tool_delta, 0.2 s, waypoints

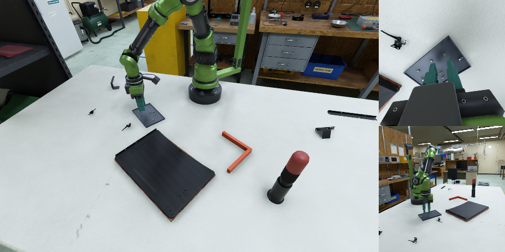R -228 500 665, 1 100 0, -14 0 99, 23. Camera 542, -2 69 73, 100 2 0

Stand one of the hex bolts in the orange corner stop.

R503507510500501501500
